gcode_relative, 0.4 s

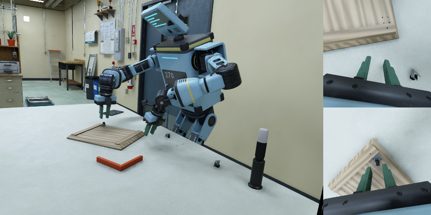R 573 -4 80, 3 -7 -100, -100 -9 -3, 26. L 435 268 49, 7 -41 -91, -98 -21 2, 32. Base. Camera 1025 1247 419, -55 -81 -20, -84 55 6

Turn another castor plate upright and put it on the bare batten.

T2 G91 G1 X-83.5 Y8.4 Z-5.2 A-10.1 B-2.5 C-15.7 S32.0
